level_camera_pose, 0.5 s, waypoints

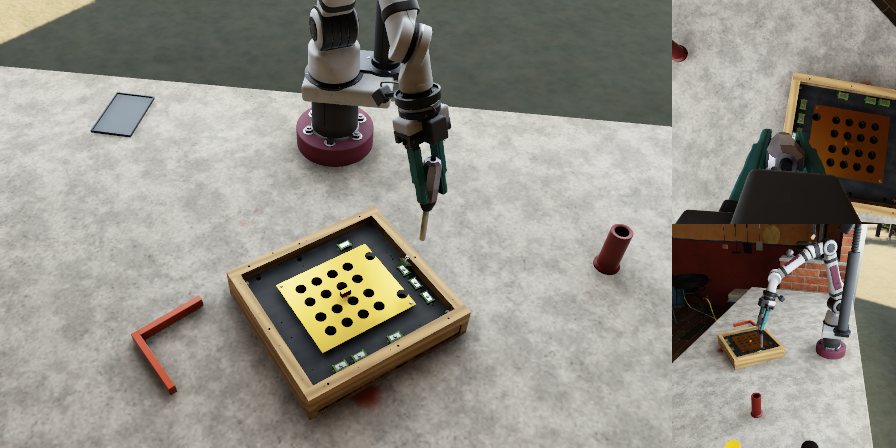R 155 745 763, 20 94 -27, -81 1 -59, 29. Camera 966, 0 73 68, 100 0 0
R539686441520594473419501441029

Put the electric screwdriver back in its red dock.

R586683442520594472418501443000
